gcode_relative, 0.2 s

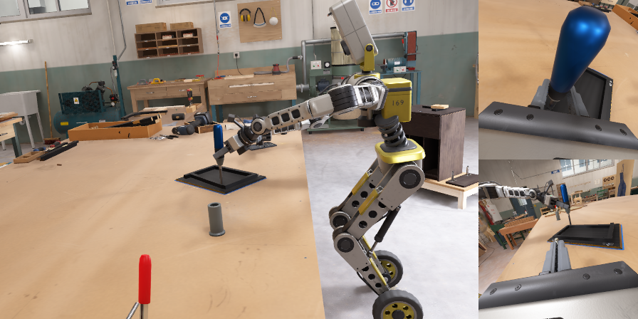R 527 -27 100, 9 100 0, 100 -9 0, 2. L 623 357 140, 81 -26 -52, -31 -95 -1, 34. Base. Camera 317 1846 521, 15 -95 -26, -99 -13 -8

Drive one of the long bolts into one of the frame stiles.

T1 G91 G1 X0.0 Y0.0 Z0.0 A0.0 B0.0 C0.0 S4.4
T2 G91 G1 X0.0 Y-0.6 Z6.9 A0.0 B0.0 C0.0 S24.5
